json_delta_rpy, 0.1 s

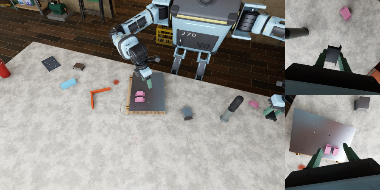R 532 -195 158, -1 19 -98, 68 72 14, 67. L 513 443 137, 0 -6 -100, -19 98 -6, 37. Base. Camera 1098 9 857, -55 -23 -81, -34 94 -3

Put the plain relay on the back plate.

{"right": {"position": {"x": -1.2, "y": 7.1, "z": 4.0}, "rotation": {"roll": 1.5, "pitch": 0.4, "yaw": -2.0}}, "left": {"position": {"x": 0.1, "y": -5.2, "z": 21.4}, "rotation": {"roll": -1.4, "pitch": 0.4, "yaw": -0.2}, "grip": 0.24}}
